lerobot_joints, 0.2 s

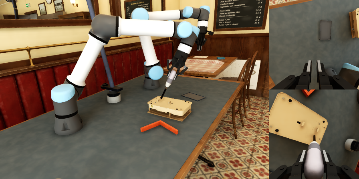R joints 43 34 62 71 89 106, 422 100 977, -32 -28 -91, -83 -39 41, 33. L joints -45 -14 103 78 80 -63, 428 538 1092, -1 -26 -97, -28 -93 25, 11. Camera 913 -887 1257, -59 74 -32, 79 61 -6
{"right_j1.pos": 42.7, "right_j2.pos": 33.9, "right_j3.pos": 61.8, "right_j4.pos": 71.3, "right_j5.pos": 89.1, "right_j6.pos": 106.0, "right_grip.pos": 39, "left_j1.pos": -45.1, "left_j2.pos": -13.7, "left_j3.pos": 102.7, "left_j4.pos": 78.0, "left_j5.pos": 79.6, "left_j6.pos": -62.7, "left_grip.pos": 13}

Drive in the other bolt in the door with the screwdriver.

{"right_j1.pos": 42.7, "right_j2.pos": 33.8, "right_j3.pos": 62.6, "right_j4.pos": 71.8, "right_j5.pos": 89.1, "right_j6.pos": 106.1, "right_grip.pos": 27, "left_j1.pos": -45.1, "left_j2.pos": -13.7, "left_j3.pos": 102.7, "left_j4.pos": 78.0, "left_j5.pos": 79.6, "left_j6.pos": -62.7, "left_grip.pos": 13}
